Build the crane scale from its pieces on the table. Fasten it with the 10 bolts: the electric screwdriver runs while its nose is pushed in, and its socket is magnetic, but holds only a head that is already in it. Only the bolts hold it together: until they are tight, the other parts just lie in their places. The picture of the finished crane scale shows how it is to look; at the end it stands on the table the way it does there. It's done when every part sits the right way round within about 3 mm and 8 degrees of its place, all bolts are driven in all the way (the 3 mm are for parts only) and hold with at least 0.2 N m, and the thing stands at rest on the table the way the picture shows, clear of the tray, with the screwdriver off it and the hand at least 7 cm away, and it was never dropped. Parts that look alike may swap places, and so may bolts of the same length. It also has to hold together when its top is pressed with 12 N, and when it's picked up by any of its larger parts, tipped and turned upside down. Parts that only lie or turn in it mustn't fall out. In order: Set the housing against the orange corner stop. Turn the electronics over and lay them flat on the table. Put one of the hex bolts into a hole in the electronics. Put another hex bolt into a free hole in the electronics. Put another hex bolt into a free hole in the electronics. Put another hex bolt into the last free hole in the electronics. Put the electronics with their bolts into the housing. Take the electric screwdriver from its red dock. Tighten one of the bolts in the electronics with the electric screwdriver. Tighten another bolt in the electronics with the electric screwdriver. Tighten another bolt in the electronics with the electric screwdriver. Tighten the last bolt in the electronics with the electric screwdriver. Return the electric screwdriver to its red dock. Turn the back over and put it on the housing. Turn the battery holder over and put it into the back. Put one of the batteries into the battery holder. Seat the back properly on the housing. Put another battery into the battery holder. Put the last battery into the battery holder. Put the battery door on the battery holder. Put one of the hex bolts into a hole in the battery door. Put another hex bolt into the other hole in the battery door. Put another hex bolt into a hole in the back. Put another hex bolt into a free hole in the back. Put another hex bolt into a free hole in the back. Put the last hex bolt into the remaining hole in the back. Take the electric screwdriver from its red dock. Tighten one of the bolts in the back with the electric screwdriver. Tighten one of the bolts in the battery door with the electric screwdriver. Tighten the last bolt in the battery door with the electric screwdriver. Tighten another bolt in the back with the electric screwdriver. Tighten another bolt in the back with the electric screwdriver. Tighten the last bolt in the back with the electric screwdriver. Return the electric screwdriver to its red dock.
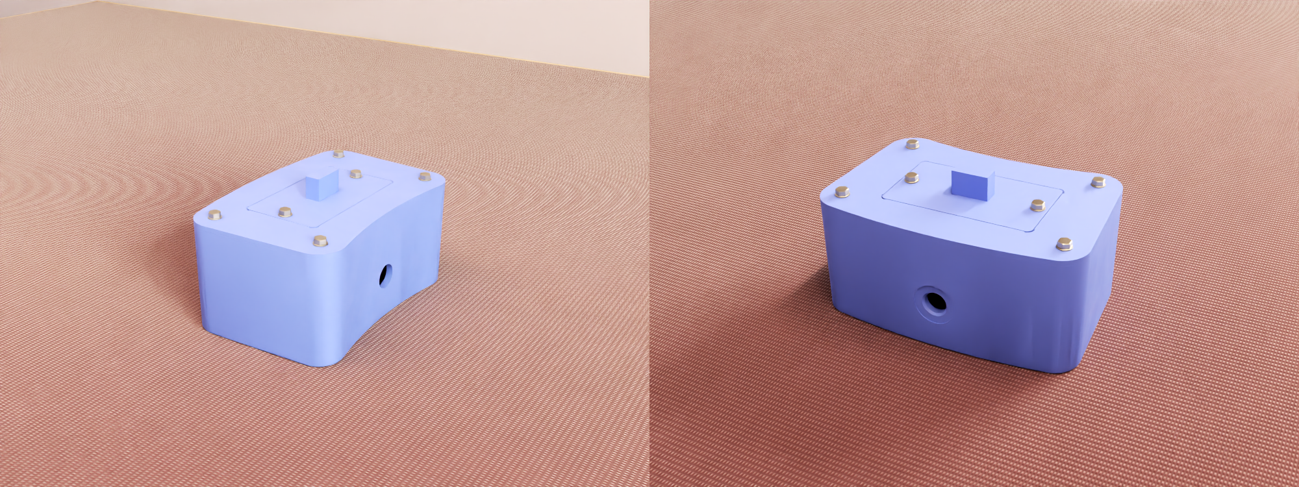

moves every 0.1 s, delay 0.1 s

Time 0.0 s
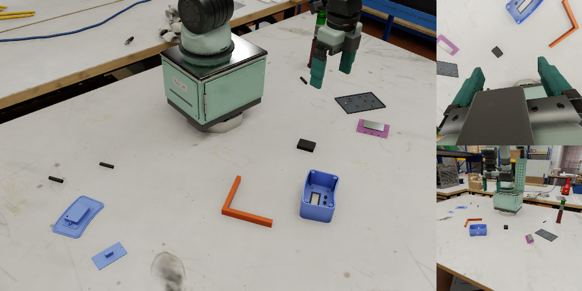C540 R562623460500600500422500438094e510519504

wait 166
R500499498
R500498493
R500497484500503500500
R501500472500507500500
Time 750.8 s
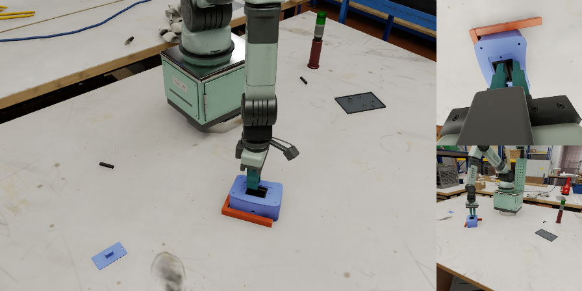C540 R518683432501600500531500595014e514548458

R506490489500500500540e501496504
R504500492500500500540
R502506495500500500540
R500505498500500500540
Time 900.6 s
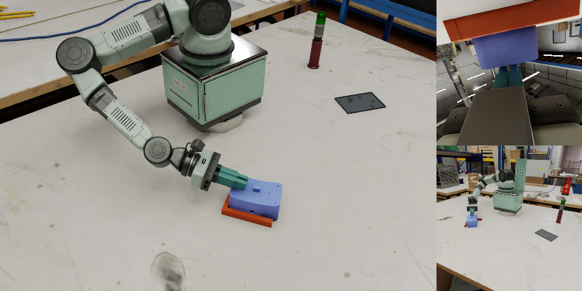C540 R513682430594523475526499597006e404629492

R501499501
hold
R499500500
R499500499
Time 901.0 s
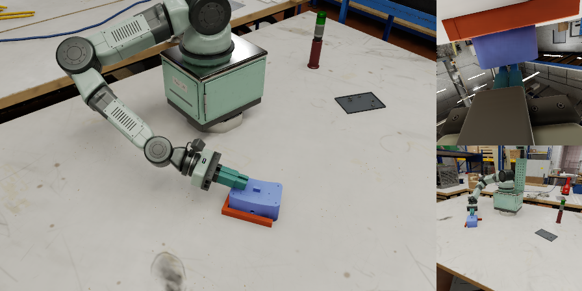C540 R513681431594523475526499597006e404628492

hold
R501500499
R502500499
R502500500
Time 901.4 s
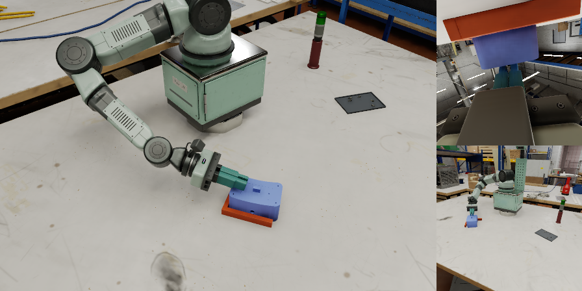C540 R513682430594523475526499597006e404628492

R501500501
hold
R499500501
R499501500
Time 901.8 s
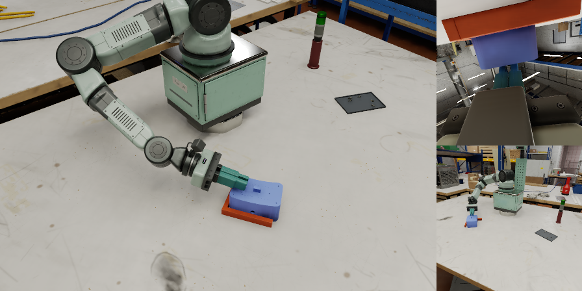C540 R514682430594523475526499596006e404629492

R500502499
hold
hold
hold
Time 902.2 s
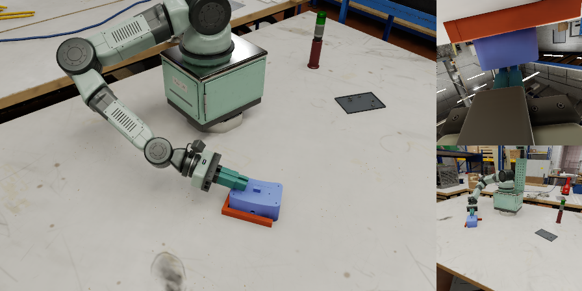C540 R514682430594523475526499597006e404629492

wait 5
R500501501
R500501501500500500505
hold
hold
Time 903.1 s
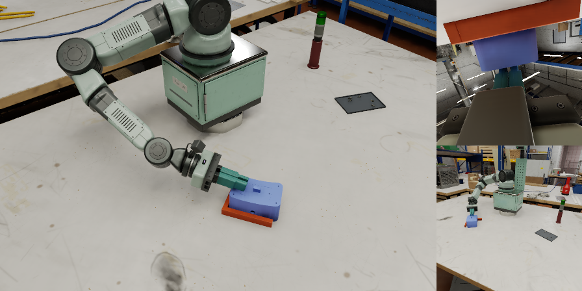C540 R513682430594523475526499597008e404629492

hold
hold
hold
hold
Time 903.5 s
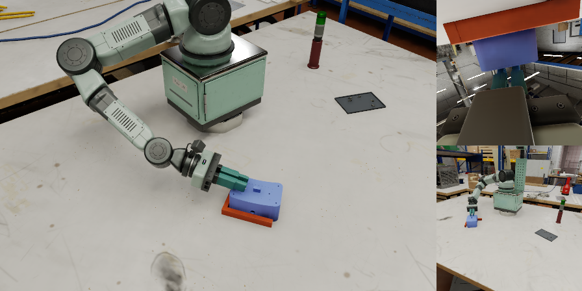C540 R513682431594523475526499597011e404629492

hold
hold
hold
hold
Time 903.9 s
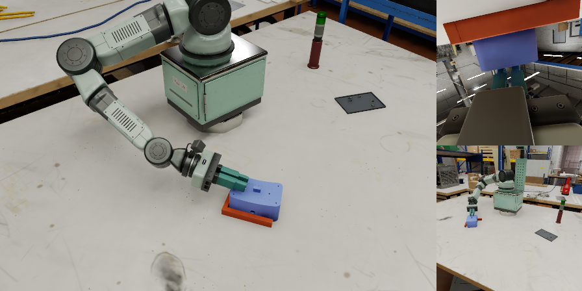C540 R513682431594523475526499597011e404629492

hold
hold
hold
hold
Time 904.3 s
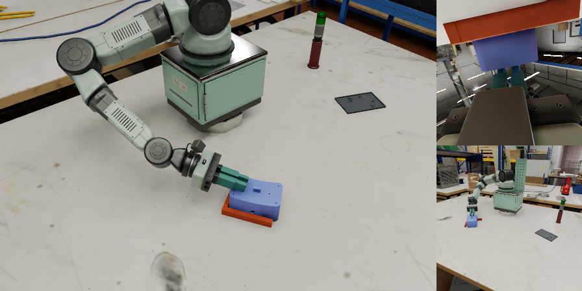C540 R513682431594523475526499597011e404629492

hold
hold
hold
hold
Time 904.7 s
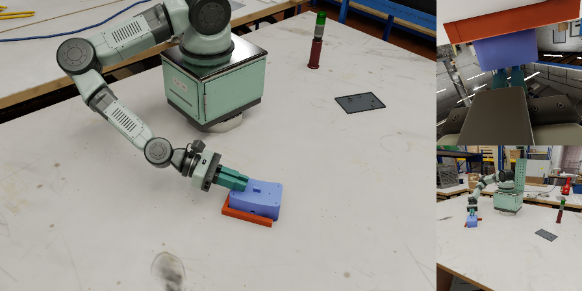C540 R513682431594523475526499597011e404629492

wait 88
R500494500
R501487500
R509480508500498501500
R519476518500495502500
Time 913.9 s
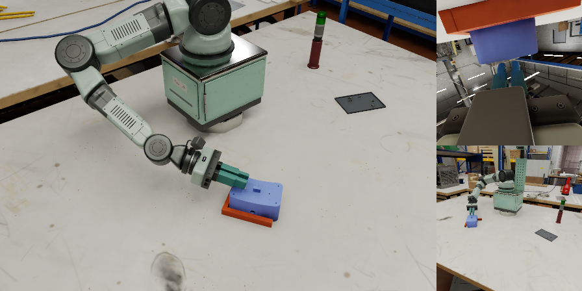C540 R514679431594523475526499597011e404627492

R527478527501491504500
R531483532501486506500e509468470
R530490531501484507500
R528495528500483508500
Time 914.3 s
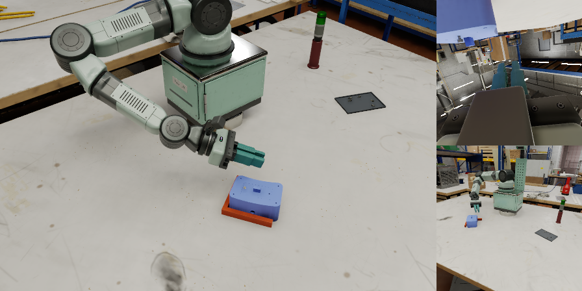C540 R526670442595530490510499599011e405616484

R526497526500482508500
R525497525500482508500
R523498524499483508500
R522499524498483508500
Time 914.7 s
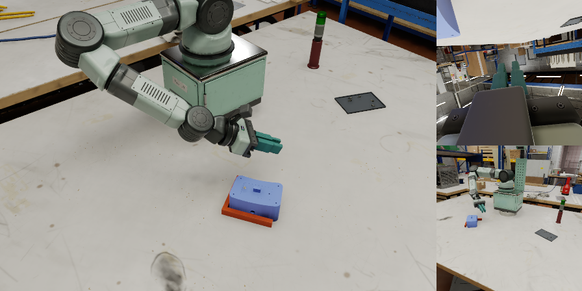C540 R537669453590541514485499599011e416601466

R522499524498483508500
R522499524498483508500
R522499524497483507500
R522500524496482507500
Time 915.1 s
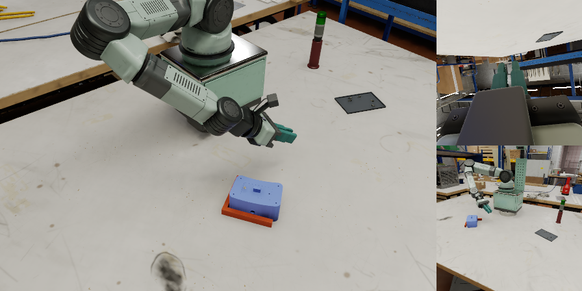C540 R546669464578552534461499592011e434588452

R523500524496482507500
R522500523496483507500e553479483
R522500523495483506500
R523500523495483506500
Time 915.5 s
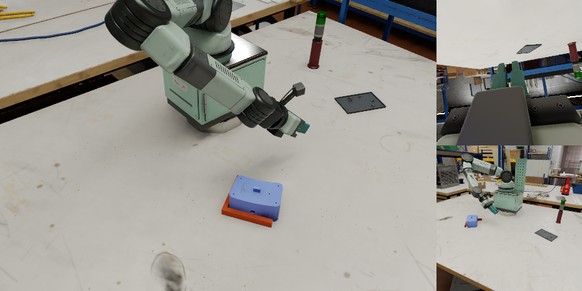C540 R555669474562562549439499579011e457578443

R521500522494483506500
R520500523494483505500
R521501523494483505500
R522502521493483505500
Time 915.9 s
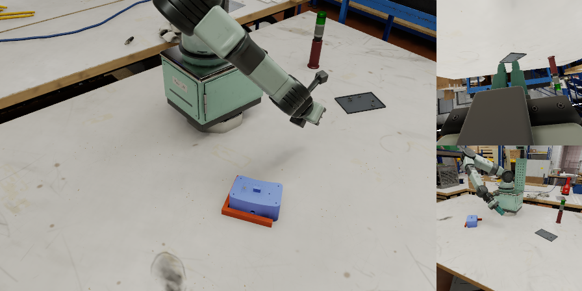C540 R565669484543571556421500561011e481569441

R522502520493483504500
R522501520493483503500
R522501521493483503500
R523502522492483503500
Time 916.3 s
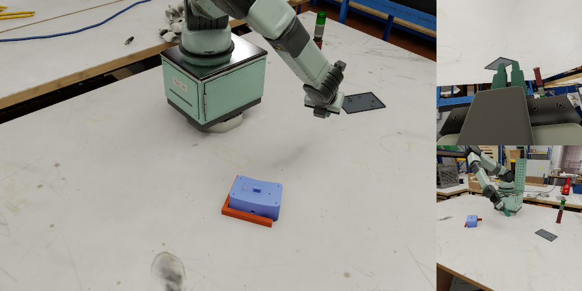C540 R574669492524578557408500539011e505563445

R524503522492483502500
R522503520492483502500e543497522
R522503519492483501500
R521503518492483501500
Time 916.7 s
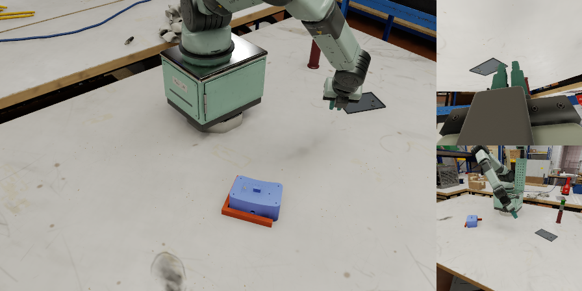C540 R584671501507585552401500515011e525560454

R521503517492483500500
R523503520491482500500
R523504519491483499500
R523503519492483499500
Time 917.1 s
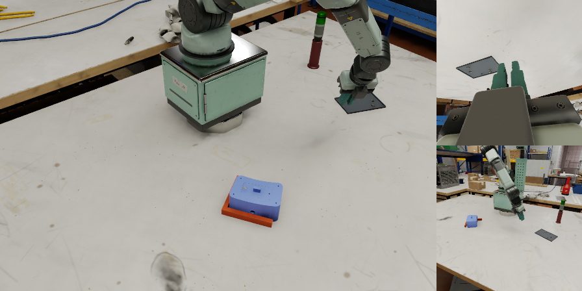C540 R593672509495591541401500489011e541560466

R523504519492483498500
R523504520492483497500
R524505519493483497500e524509526
R525506520493483497500
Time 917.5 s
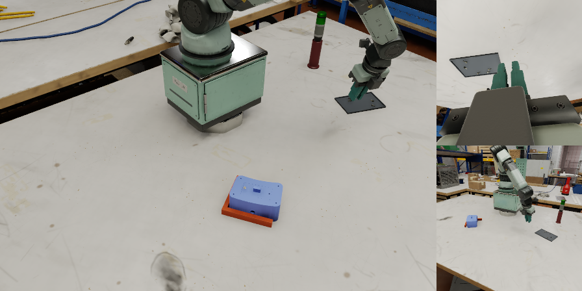C540 R603674517489595528406500465011e553561478

R526506520493483496500
R526506519493483495500
R526508518493483495500
R525510518493483495500e517515525
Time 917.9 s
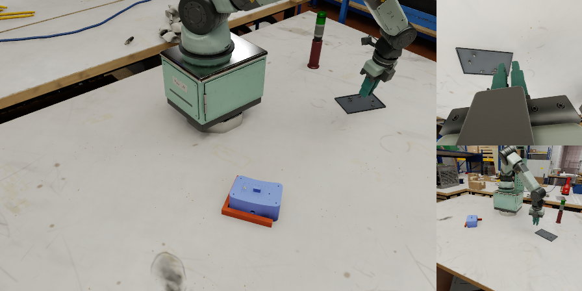C540 R614677526489598516418500442011e562566490

R526512519494483494500
R525514519494483494500
R526518522495484494500
R527524524495485494500
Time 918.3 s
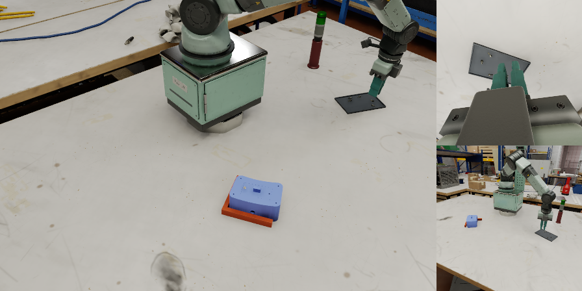C540 R625682534494600505436500423011e569572501

R523528519497489495500
R516528512498494497500
R509523505499497498500
R504516501
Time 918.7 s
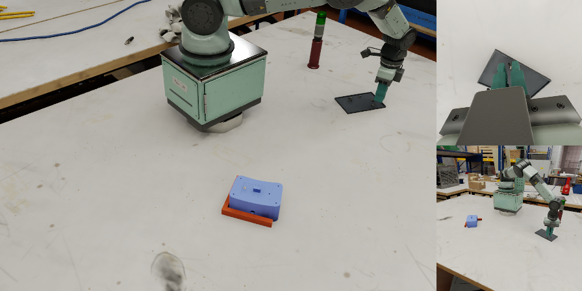C540 R633693541499600500447500415011e575584511

R501508499
hold
R500500500
hold
hold
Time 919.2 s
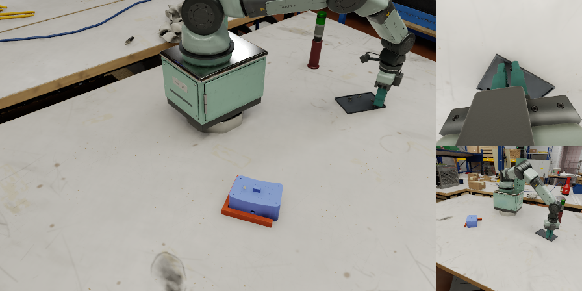C540 R634696541500600500447500415011e576587512

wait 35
R499500501
R493501504
R486502508e499494499
R485504508
R489505506500499500500
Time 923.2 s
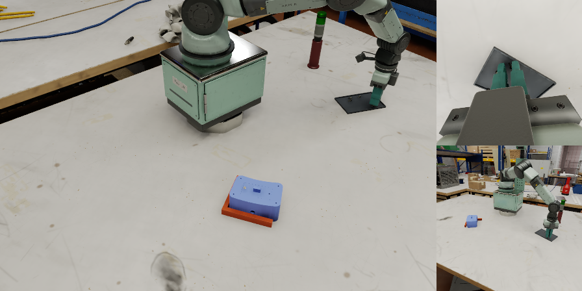C540 R630697543500600500447500415011e576586512

R494505503
R498505500
R500505499
R500504499
